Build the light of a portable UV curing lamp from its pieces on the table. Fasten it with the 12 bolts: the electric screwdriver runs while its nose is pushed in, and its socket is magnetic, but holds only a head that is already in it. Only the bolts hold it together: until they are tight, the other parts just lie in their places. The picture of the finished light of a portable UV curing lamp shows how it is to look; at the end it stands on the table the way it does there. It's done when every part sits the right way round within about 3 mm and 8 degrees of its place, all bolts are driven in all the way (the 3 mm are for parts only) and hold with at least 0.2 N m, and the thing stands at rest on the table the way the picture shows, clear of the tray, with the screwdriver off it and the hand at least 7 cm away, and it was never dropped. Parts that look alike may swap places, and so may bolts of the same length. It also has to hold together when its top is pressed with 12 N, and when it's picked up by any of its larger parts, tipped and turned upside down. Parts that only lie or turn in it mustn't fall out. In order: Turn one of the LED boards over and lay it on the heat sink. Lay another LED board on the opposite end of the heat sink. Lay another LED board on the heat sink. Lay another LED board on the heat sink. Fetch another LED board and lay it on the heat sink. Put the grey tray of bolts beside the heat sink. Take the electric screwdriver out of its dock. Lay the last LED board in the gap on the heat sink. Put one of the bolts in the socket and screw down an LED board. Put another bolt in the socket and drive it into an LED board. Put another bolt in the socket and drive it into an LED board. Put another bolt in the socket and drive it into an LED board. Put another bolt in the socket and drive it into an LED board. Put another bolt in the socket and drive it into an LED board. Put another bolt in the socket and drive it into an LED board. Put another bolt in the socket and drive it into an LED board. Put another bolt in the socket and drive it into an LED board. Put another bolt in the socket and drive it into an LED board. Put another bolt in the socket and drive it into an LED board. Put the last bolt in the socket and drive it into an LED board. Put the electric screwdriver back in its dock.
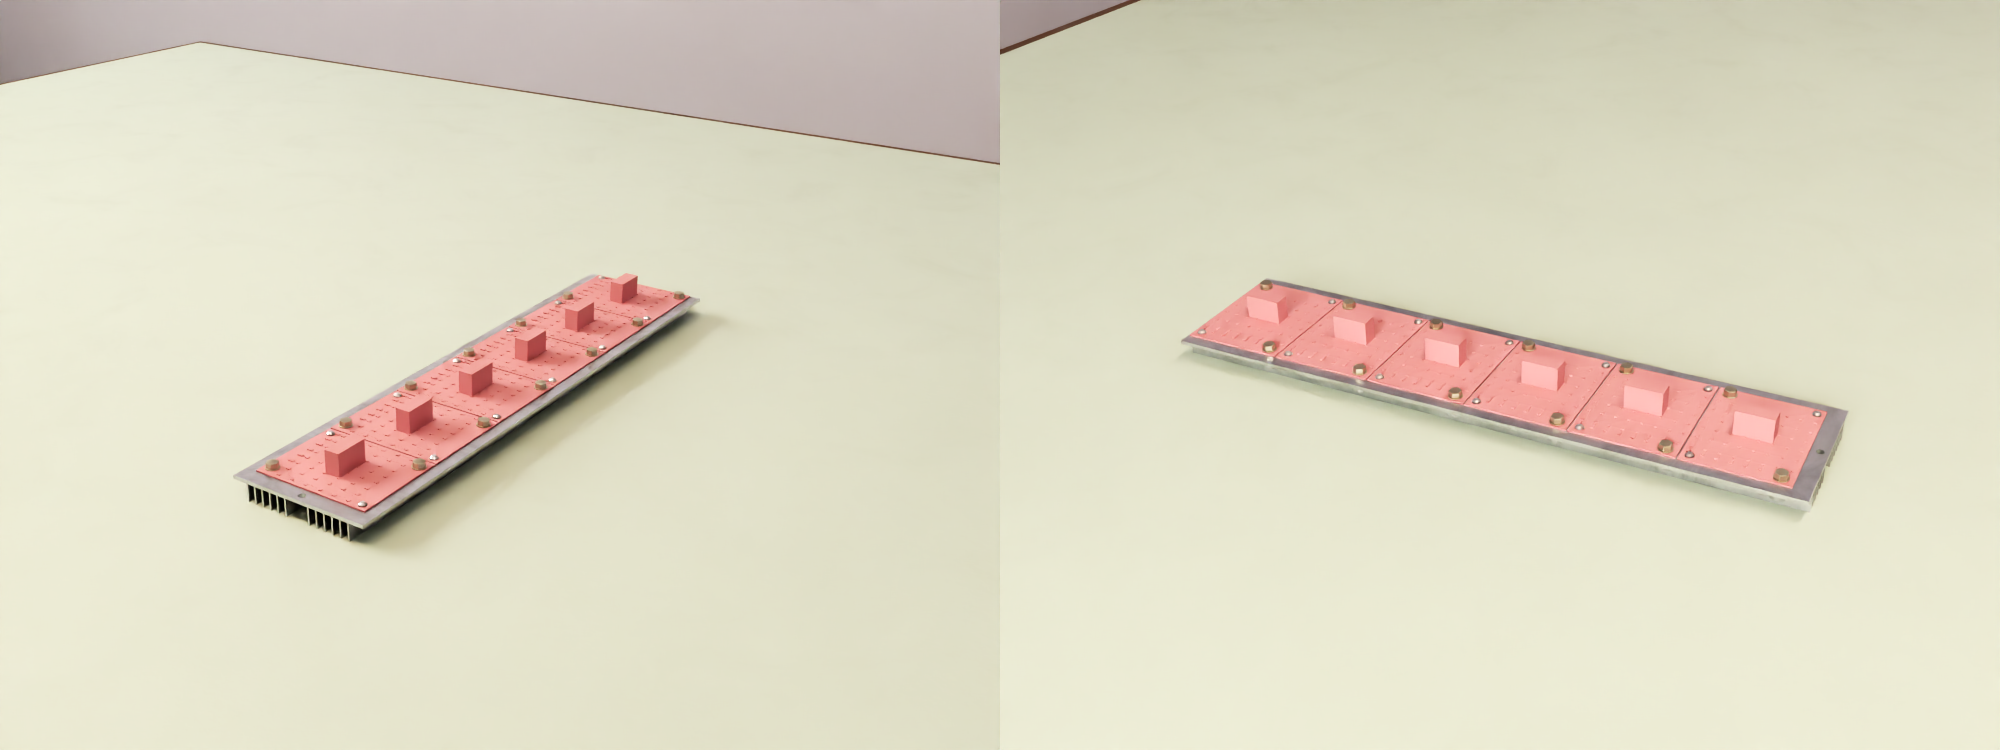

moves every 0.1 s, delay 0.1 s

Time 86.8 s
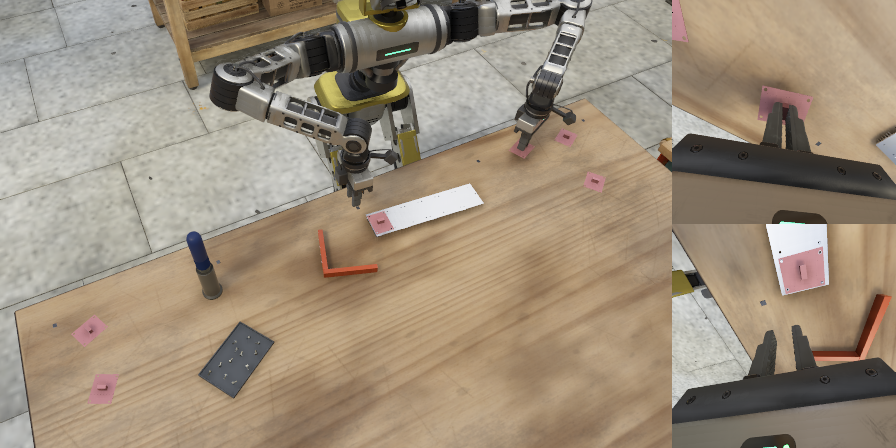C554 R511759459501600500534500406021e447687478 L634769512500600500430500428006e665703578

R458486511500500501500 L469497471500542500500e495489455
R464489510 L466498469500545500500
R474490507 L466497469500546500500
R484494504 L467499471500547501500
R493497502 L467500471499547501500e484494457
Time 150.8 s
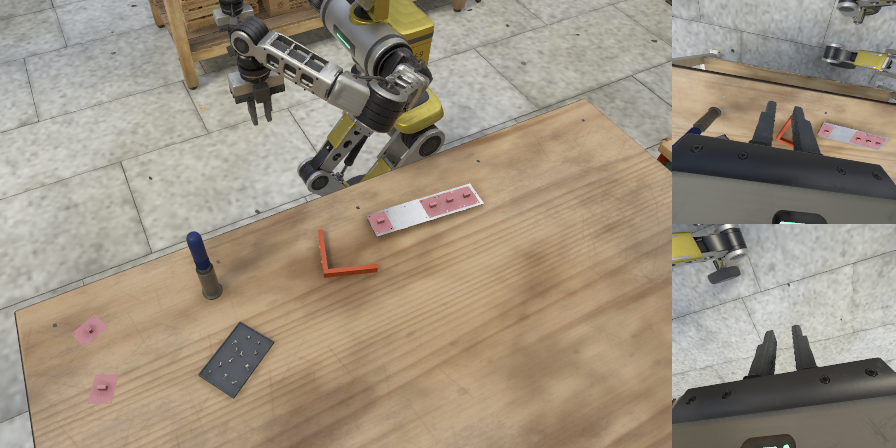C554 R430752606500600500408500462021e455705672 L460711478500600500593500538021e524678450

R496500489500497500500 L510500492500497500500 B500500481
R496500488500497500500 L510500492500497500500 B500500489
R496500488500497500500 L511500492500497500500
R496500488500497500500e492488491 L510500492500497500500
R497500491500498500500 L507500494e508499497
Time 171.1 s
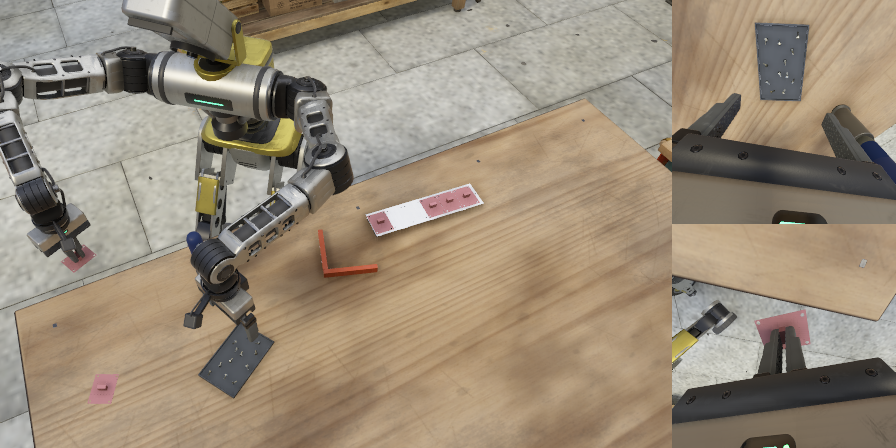C554 R352761420500600500437499422006e320687482 L450748368501600501424500565107e497693422

R486488550 L497521490500491501500
R486488549e478512549 L499514495500496500500
R486489548 L499509498e497501500
R488491544 L499504500499500500500
R491493537
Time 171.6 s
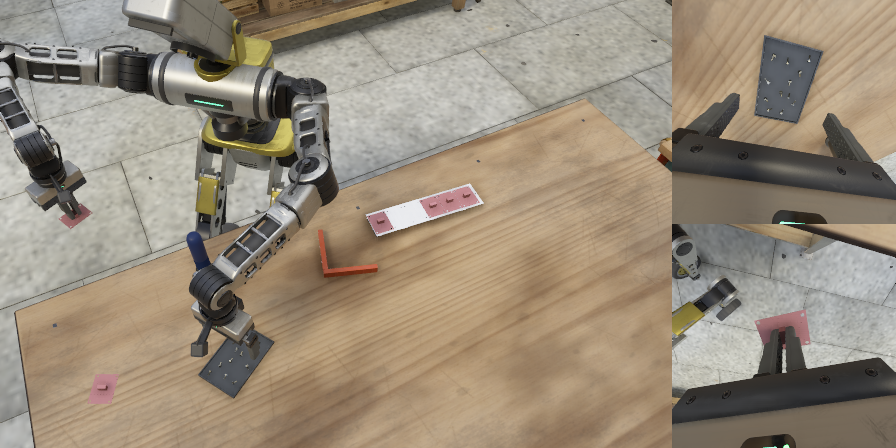C554 R345754447500600500437500422006e308691508 L448758363500600501415500553110e491698420

R493495527
R495497517
R497499508500500500500
hold
hold
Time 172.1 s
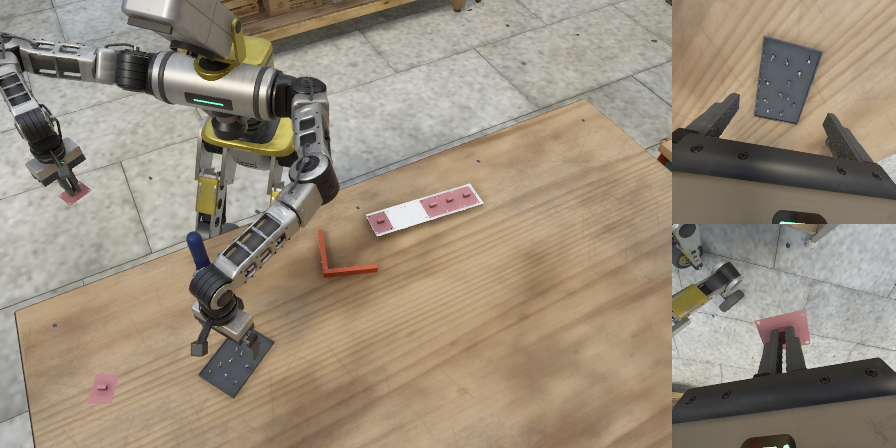C554 R343752460500600500437500422006e305697522 L448758363500600500415500553110e492698420

hold
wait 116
L500501500
L500504500
L500508500
L500514500
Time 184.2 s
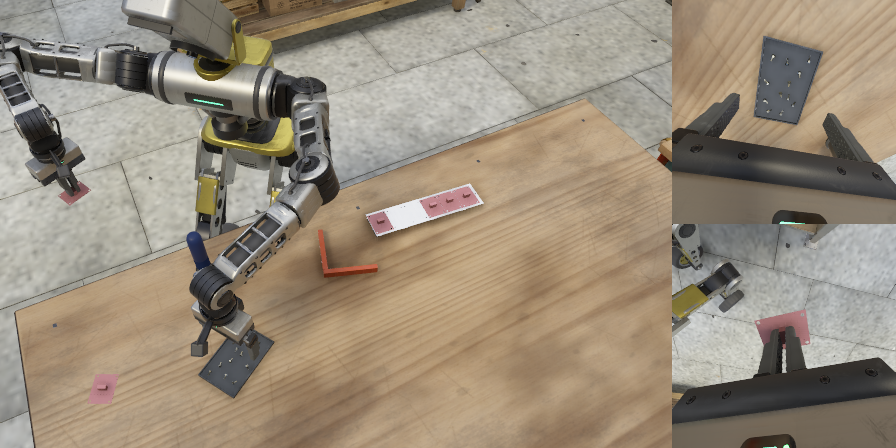C554 R342752460500600500437500422006e305697522 L448759363500600500415500553110e492698420

L500520499
L500524499
L500525499
L500523500
L500521500500499500500
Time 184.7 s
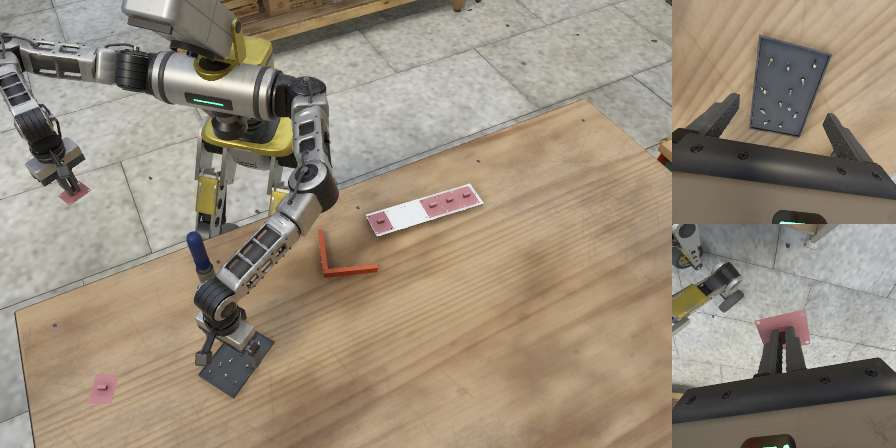C554 R342752460500600500437500422006e305697522 L448769363500600500415500553110e491703419

L500518500
L500515499
L499511499
L499507500
L500503500
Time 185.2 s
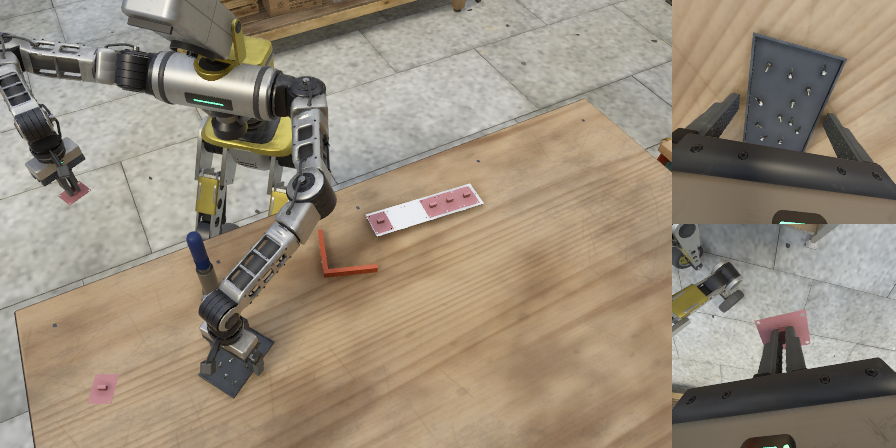C554 R342752460500600500437500422006e305697522 L448779363500600500415500552110e490708419

hold
hold
L500500500500500500460
L500500500500500500460
L500500500500500500460
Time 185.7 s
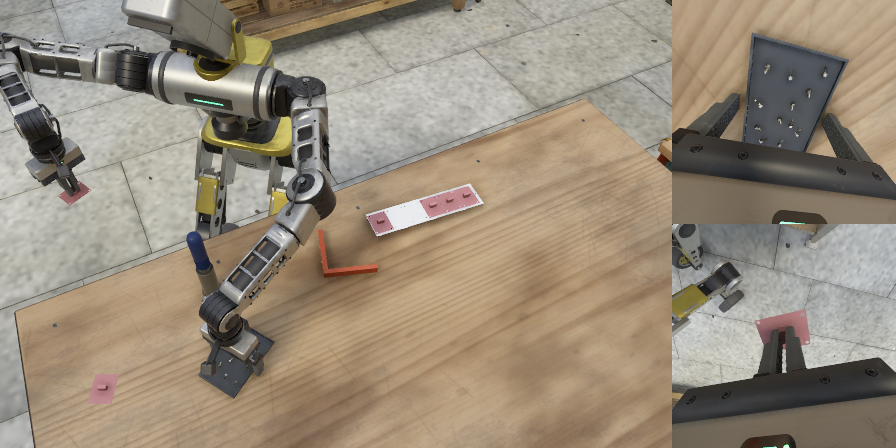C554 R342752460500600500437500422006e305697522 L448779363500600500415500552095e490709419

L500500500500500500490
L500500500500500500490
L500500500500500500490
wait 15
L500498500
L500496500
L500492500
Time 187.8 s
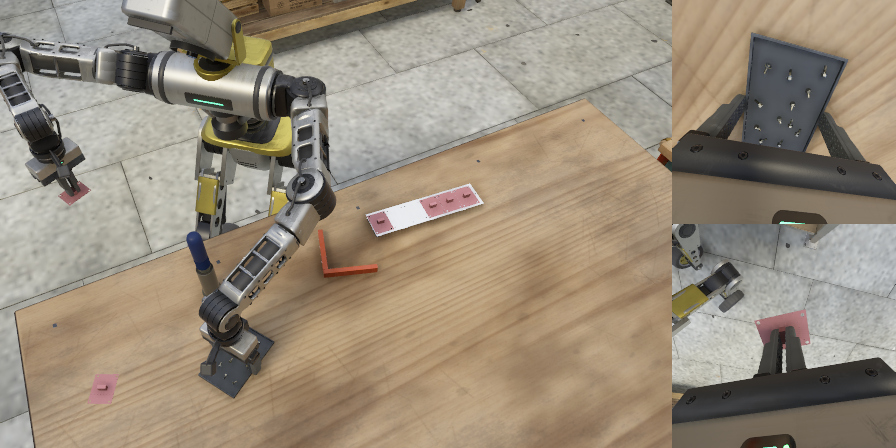C554 R342752460500600500437500422006e305697522 L448779363500600500415500552096e490709419

L500487500
L499481502
L500475504
L502472506
L503471507
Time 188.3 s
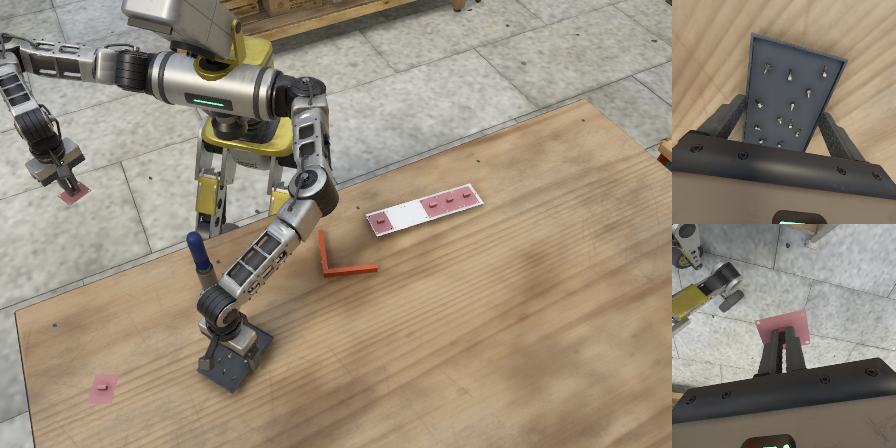C554 R342752460500600500437500422006e305697522 L448774364500600500415500552096e492705419

L503470509
L504467511
L504466513
L505465515
L505465516
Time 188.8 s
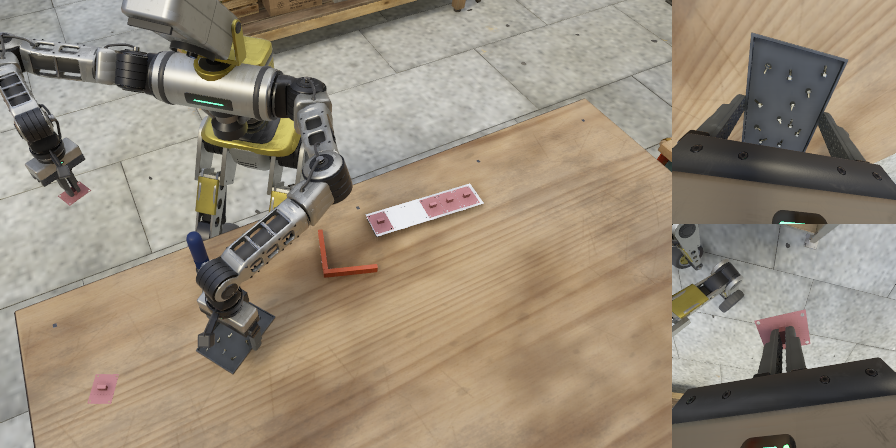C554 R343752460500600500437500422006e305697522 L450758369500600500415500552096e499697421

L505465517e514480509
L505465518
L505465518
L504464518
L505464517
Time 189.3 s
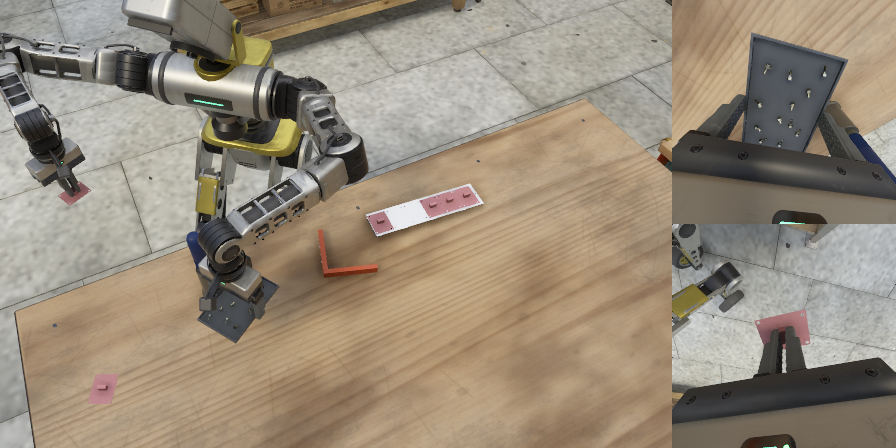C554 R343752460500600500437500422006e305697522 L453741378500600500415500552096e507687426

L505464517
L505465518
L504467517
L503470515
L503473513e504488508
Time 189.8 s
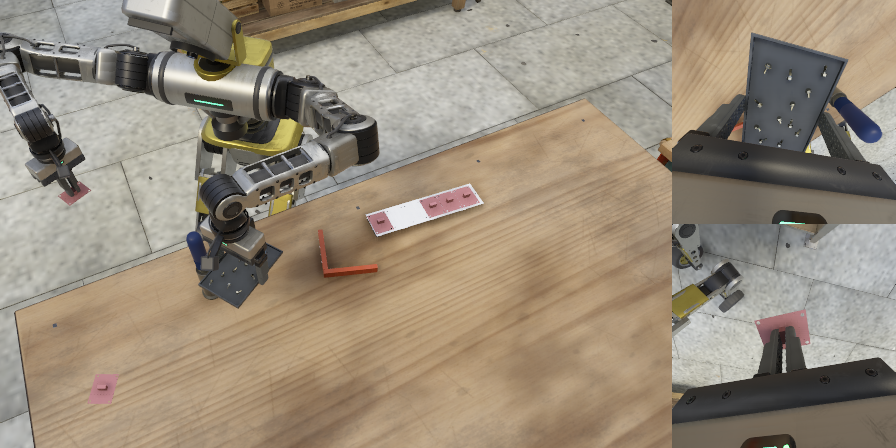C554 R342752460500600500437500422006e305697522 L456723387500600500415500552096e512680431

L504476511
L503480509
L502484508
L502488506
L502491504
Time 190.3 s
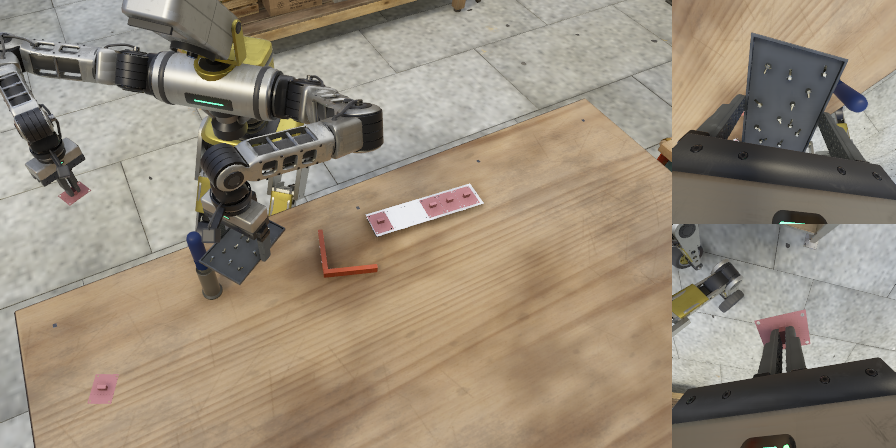C554 R342752460500600500437500422006e305697522 L457713393500600500415500552096e514675434

L501494502
hold
hold
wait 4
B500500499
R499500502500501500500 L497497500500501500500 B500500493
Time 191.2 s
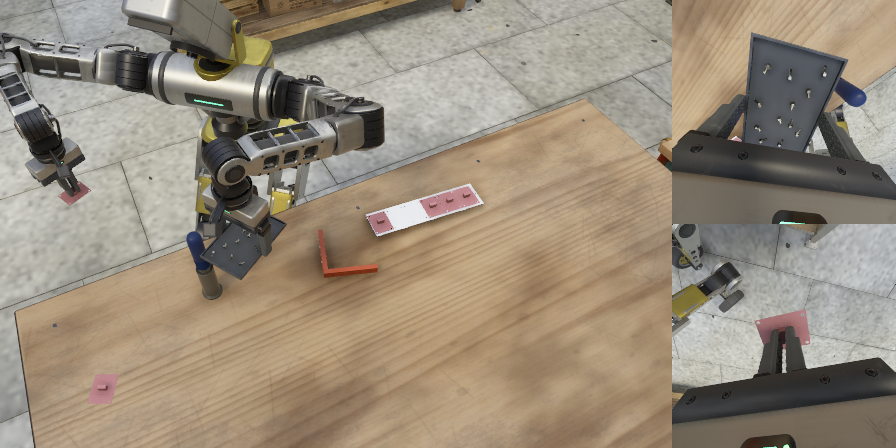C554 R342752460500600500437500422006e305697522 L458711393500600500415500552096e514675434

R496500506500502500500 L492497499500502500500 B500500483
R493500511500503500500 L485497499500503500500 B500500472
R491500515500504500500 L480496499500504500500 B500500461
R492500516500505500500 L479496499499505500500 B500500452
R493500516500505500500 L479497500499505500500 B500500444
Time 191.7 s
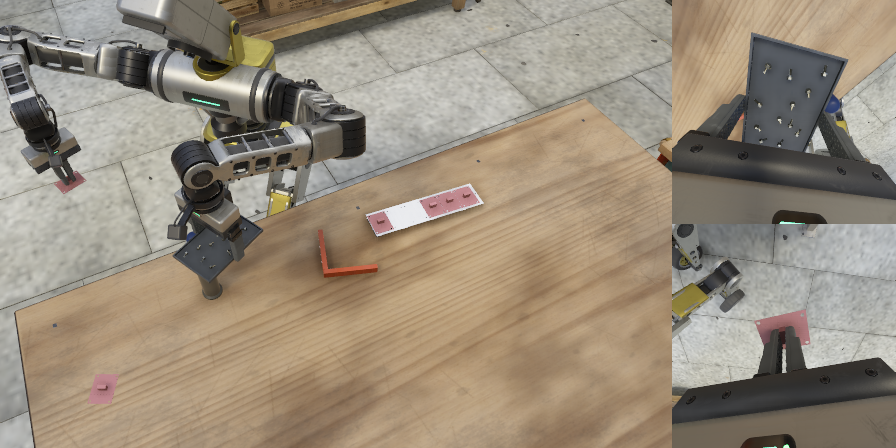C554 R336752471500600500428500430006e306701537 L443711392500600501422500562096e503674427

R494500515500504500500 L481498501500504500500 B500500436
R495500514500503500500 L484497502500503500500 B500500430
R496500513500503500500 L486496503500503500500 B500500426
R498499510501503500500 L489496503500503500500 B500500423
R499499508501502500500 L492497503 B500500420
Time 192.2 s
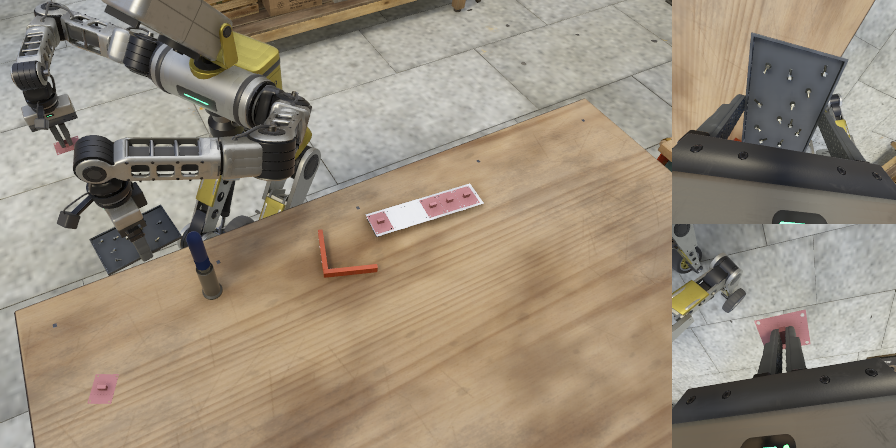C554 R326752505500600499410500456006e317708576 L402711396500600500445500584096e469674414

R500500506 L495498502500501500500e496497503 B500500420
B500500421
R500500500 B500500424
R500500497 L504496498 B500500429
R500500494500499500500 L507497496500499501500 B500500435
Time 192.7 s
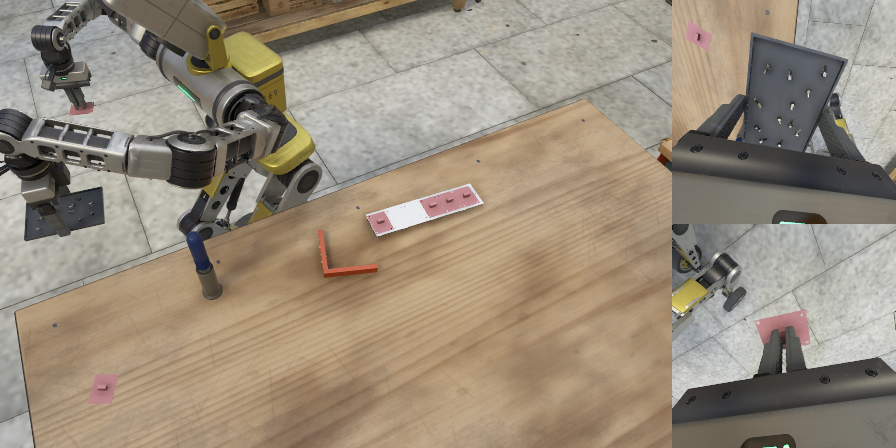C554 R327752540500600500401500487006e340710610 L365711413501600500474500597096e434673410

R499500492500498500500 L509497494500497501500 B500500442
R498499490500497500500 L510497493500497500500 B500500449
R497500488500497500500 L512496491500497500500 B500500458
R496500486500496500500 L514497490500496500500 B500500468
R495500485500496500500 L515497487500495500500 B500500479
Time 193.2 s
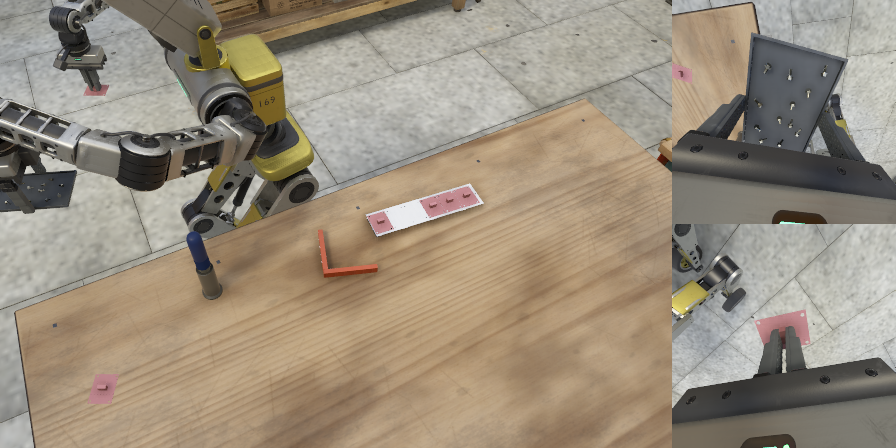C554 R331752558500600500400500504006e357705625 L348711426500600500491500600096e416674409

R495499484500495500500 L516497486500495500500 B500500490
R494499483499495501500 L516497486500496500500
R496499485499496501500 L514497489500496500500
R497500490500498500500 L509497493
R499500496500499500500 L505496497
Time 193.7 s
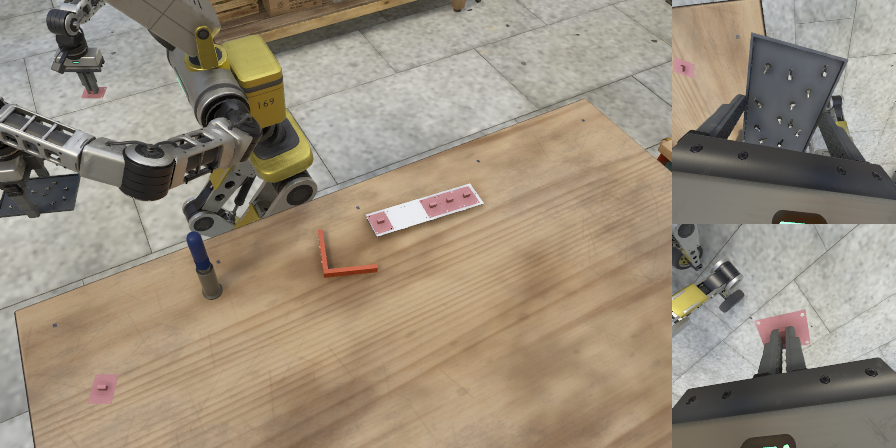C554 R330752554500600500400500499006e354699622 L352711422500600500486500599096e419675405

R500500499
hold
hold
hold
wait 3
B499500500
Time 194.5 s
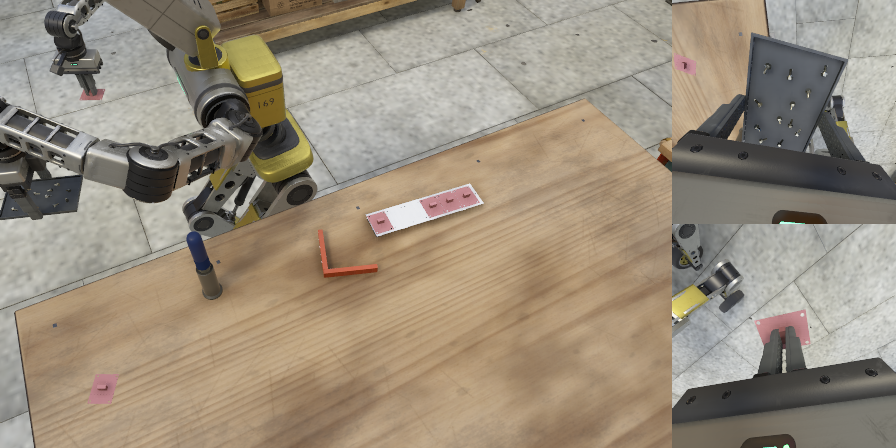C554 R330752552500600500400500498006e353698621 L353711421500600500486500599096e421675404

B493500500
B484500501
R501499500 L502496501 B474500501
L503496500 B465500502
B457500502
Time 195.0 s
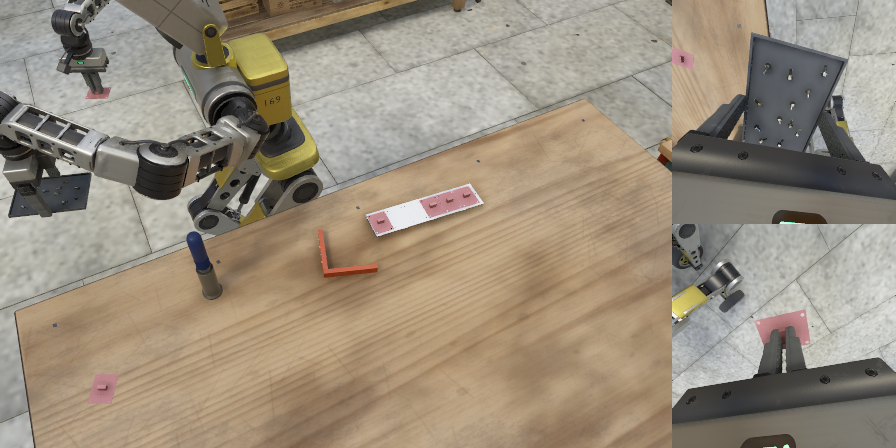C554 R335752555500600500400500498006e358698623 L359711424500600500486500599096e426675407

R501500500 B450500502
B444500502
B439500503
R500499500 L502496500 B435500503
B432500503
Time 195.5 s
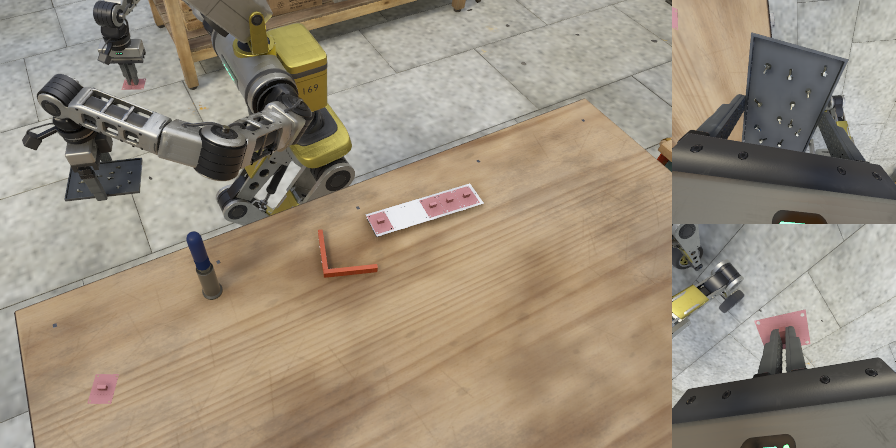C554 R360752565500600500400500497006e382698634 L385711435500600500485500599096e453675419

B431500503
L500497501 B431499503
B432499503
B434500503
R501500500 B438500502
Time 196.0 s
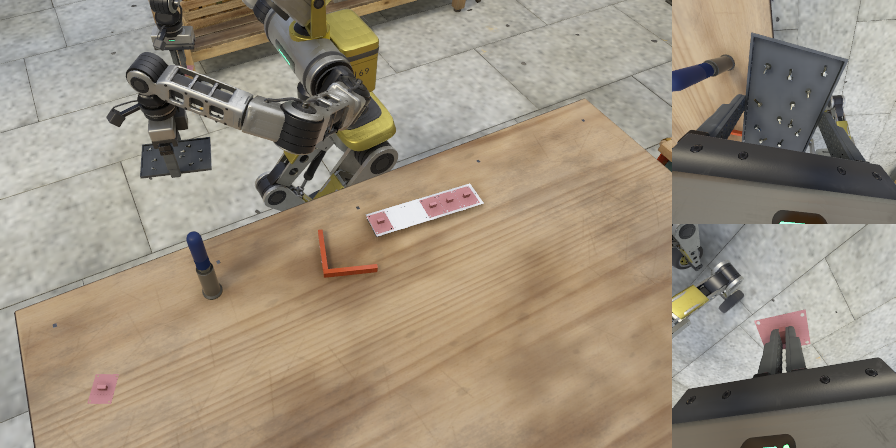C554 R393752581500600500400500496006e414698650 L420711450500600500484500599096e488675435

B443500502
B449500502
B456500502
B464500502
R499500501 B473500501
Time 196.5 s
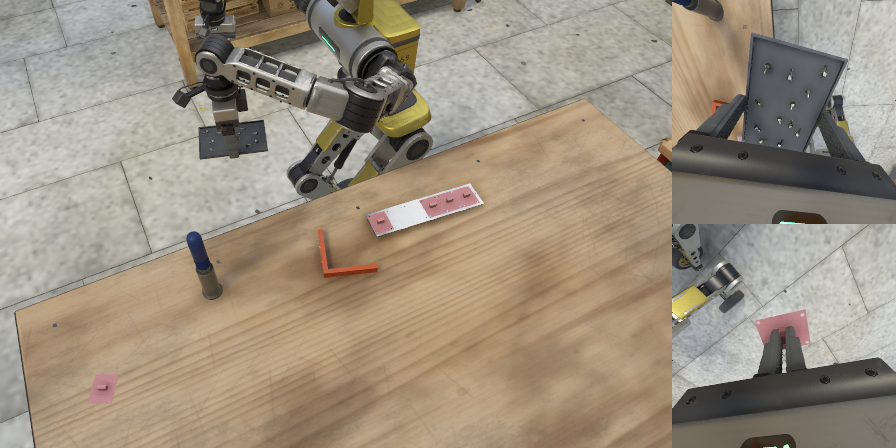C554 R420752593500600500400500495006e440698662 L448711463500600500483500599096e515675448

L499497501 B482500501
R500500501 L498497501 B492500500
L499497500 B498500502
R499501498500499500500 L501498498500499500500 B501500508
R499500494500498500500 L506498496500498500500 B500500516
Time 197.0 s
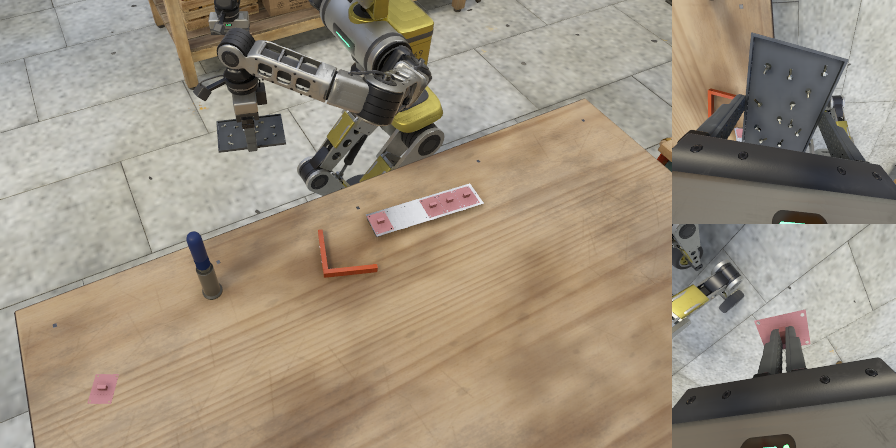C554 R427752597500600500400500495006e448698666 L455711467500600500483500598096e523675452

R498499490500497500500 L510497493500497500500 B500500523
R498499488500497500500 L513497492500497500500 B499500530
R498500488500497500500 L513497493500497500500 B499500537
R499500488500497500500 L513497493500497500500 B500500544
R499500488499497500500 L513496494500497500500 B500500550
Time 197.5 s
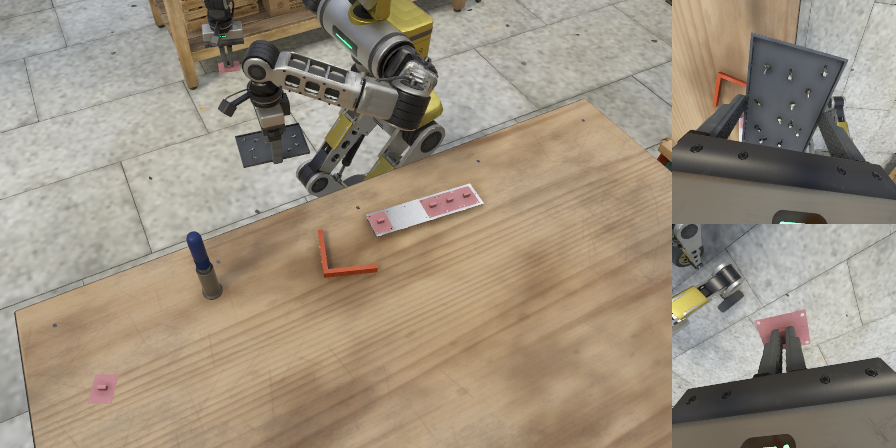C554 R424752581500600500402500481006e435695652 L470711457500600500469500595096e539676450

R499500488499497500500 L512497495500497500500 B500500556
R501499490500497500500 L512496496500497500500 B500500562
R501499491500497501500 L512496497500498500500 B500500567
R501500491 L511497497500498500500 B500500571
R502500492499498500500 L510497499500498500500 B500500574
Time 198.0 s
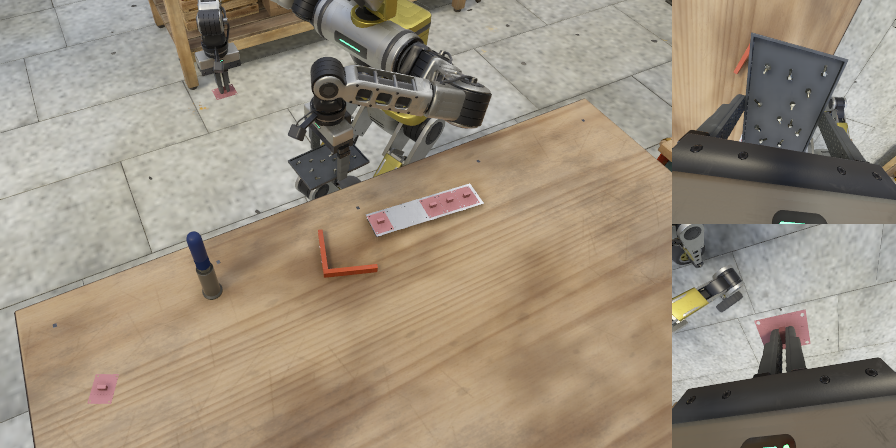C554 R424752551500600500411500455006e417692623 L503711443500600500444500583096e571678453

R502500494 L508497499500498500500 B500500577
R502500495500498500500 L507497500500498500500 B500500580
R502500495 L506496501 B500500582
R502499496500499500500 L505496501500499500500 B500500584
R501499498 L504496501 B500500584
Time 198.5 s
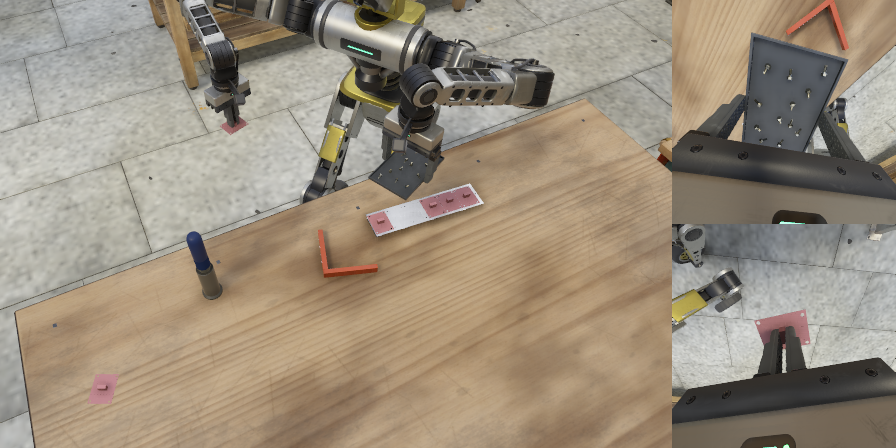C554 R436752516500600500430500429006e407691582 L545711440500600501420499560096e606679470

R501500499500499500500 B500500584
B500500583
B500500582
R499500502 L498497500 B500500580
R498500503499501500500 L497497499 B500500577
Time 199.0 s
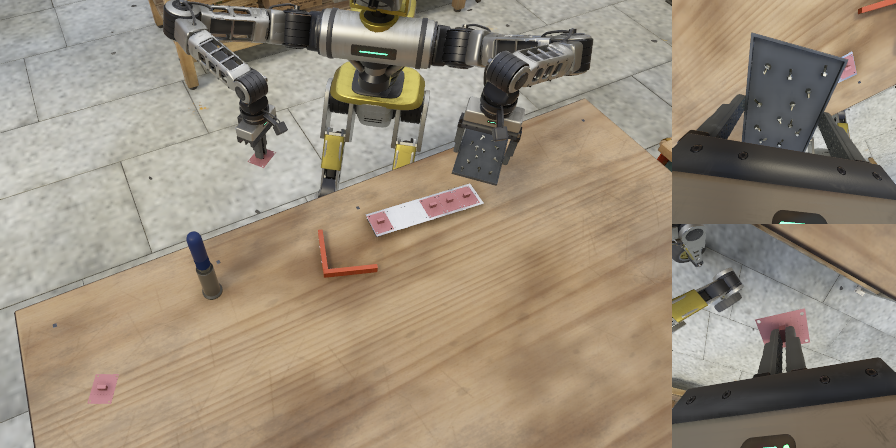C554 R457752488500600500457500410006e409690541 L585711450500600501405499532096e634679498

R496500503 L495497498500501500500 B500500574
R495500503500502500500 L494497498 B500500570
R494500504 L493497497500502500500 B500500566
R493500504500502500500 L492497496 B500500560
R492499504500502500500 L492497494500502500500 B500500555
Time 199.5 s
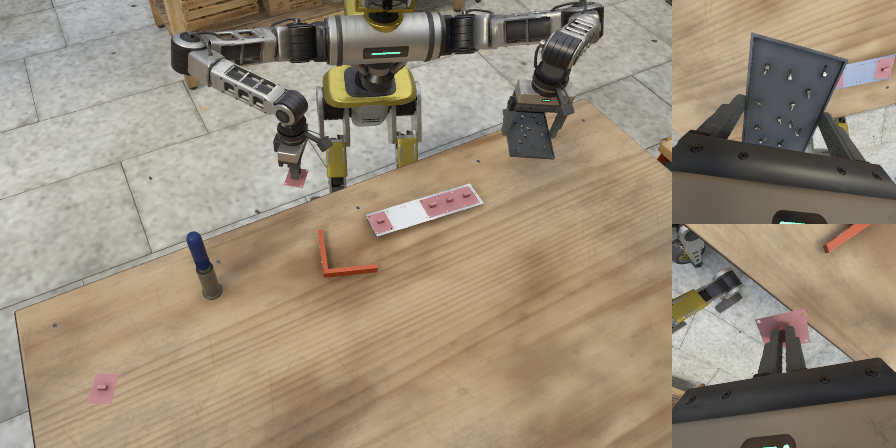C554 R480752471500600500481500402006e419691510 L613711467499600501400499507096e648679526

R491499505500502500500 L491497493500503499500 B500500549
R491500505500503500500 L491497493500503499500 B500500543
R490500504500503500500 L490496492500503500500 B500500536
R489500504500503500500 L490496491500503500500 B500500529
R488500505500503500500 L490497490500503500500 B500500521
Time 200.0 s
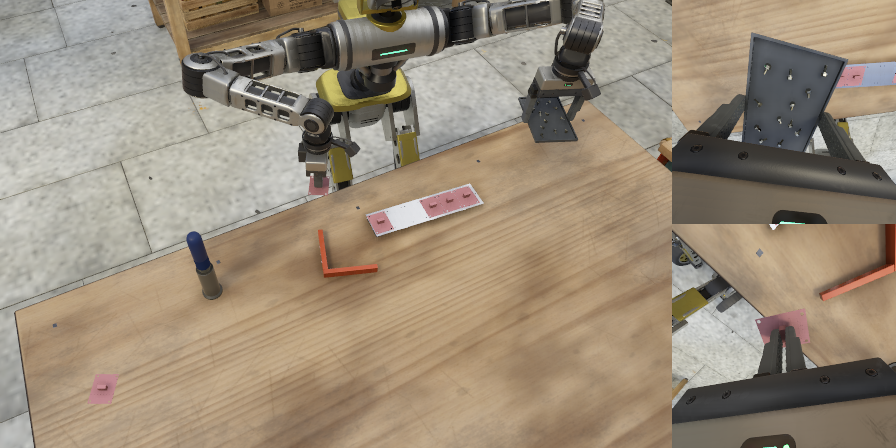C554 R493752465500600500493500400006e427694495 L626711478500600501400500494096e651677542

R488500505500503500500 L489497490499503500500 B500500514
R488500505500503500500 L489497490499503500500 B500500507
R488500505500503500500 L490497490500503500500e492495491
R490500504500503500500 L491497492500503500500
R493500503500502500500 L494496495
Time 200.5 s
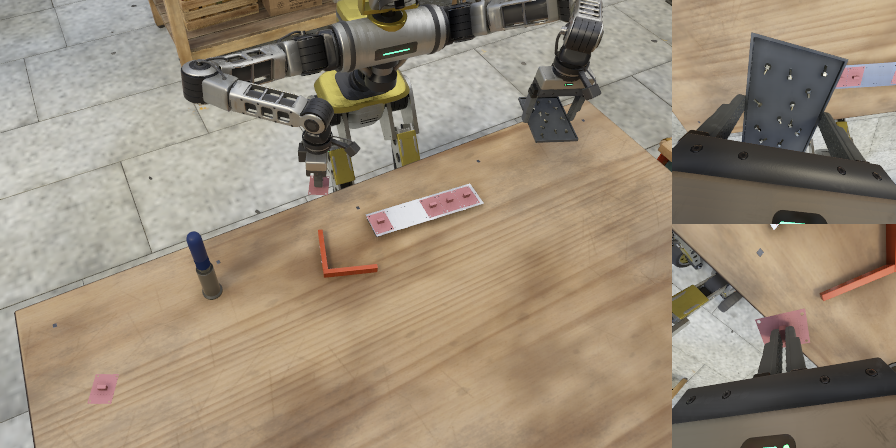C554 R492752466500600500493500400006e426697495 L624711477499600500400499495096e648676542

R496500502500501500500 L497497497
hold
hold
hold
hold
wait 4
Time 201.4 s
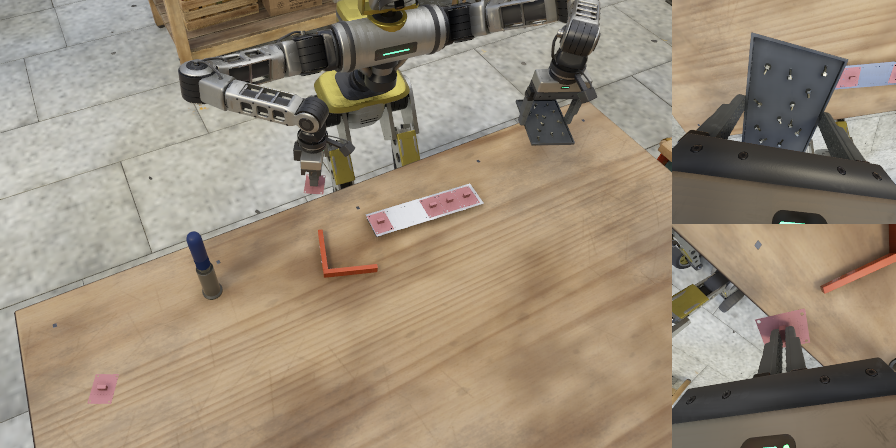C554 R490752467500600500490500400006e424699497 L623711475500600500400500497096e647675540

hold
L500498501500501500500
L500499501500503500500
L500501502500505500500
L501502502500506500500
L502503503500508500500
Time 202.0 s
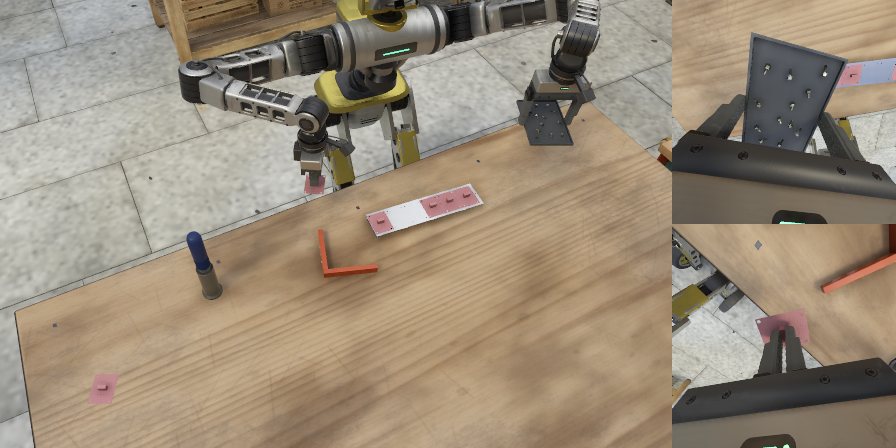C554 R490752467500600500490500400006e424699497 L623712475500600500400500501096e648676541

L501505504500511500500
L501507505500513500500
L503508505500515500500
L503509505500517500500
L503510506500518500500
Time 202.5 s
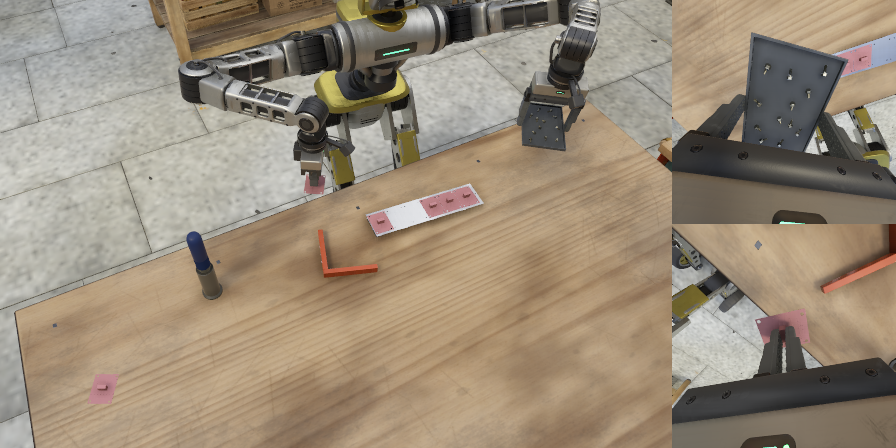C554 R490752467500600500490500400006e424699497 L624717477500600500403500522096e650679542

L503511506500518500500
L503512505500518500500
L503512505500518500500
L503512506500518500500
L503511507500519500500
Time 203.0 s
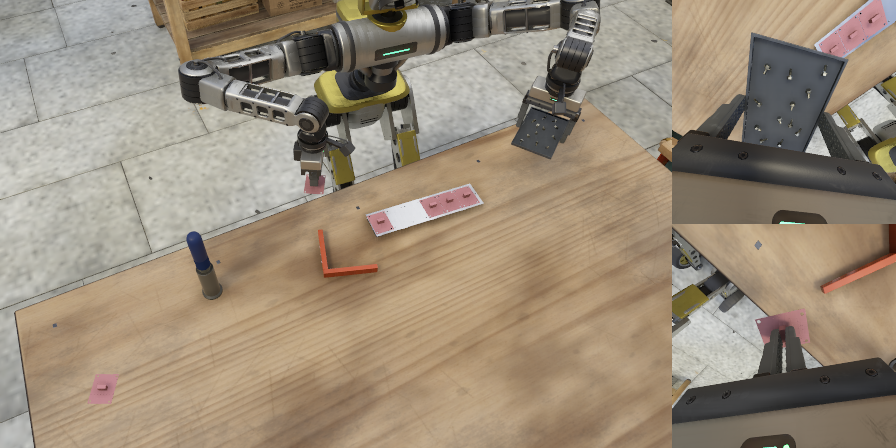C554 R490752467500600500490500400006e424699497 L626724480500600500416500554096e654684545

L503511506500519500500e505505507
L503511506500518500500
L502512507500518500500
L502512507500518500500
L503511506500519500500
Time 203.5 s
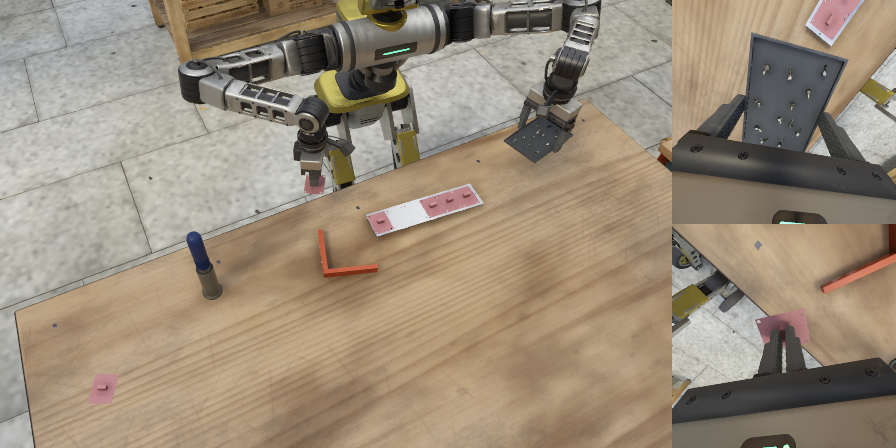C554 R490752467500600500490500400006e424699497 L628732484500600500440500580096e657689549

L504511506500519500500
L503511506500518500500
L503511506500518500500
L503511506500518500500
L504511506500518500500
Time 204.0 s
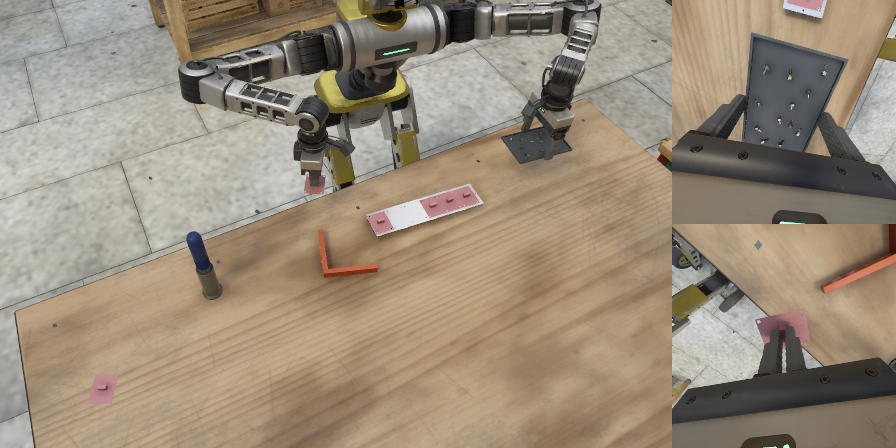C554 R490752467500600500490500400006e424699497 L630740487500600500472500596096e660694552

L504511506500519500500e503504507
L503510506500519500500
L503510506500518500500
L503511506500518500500
L503511506500518500500
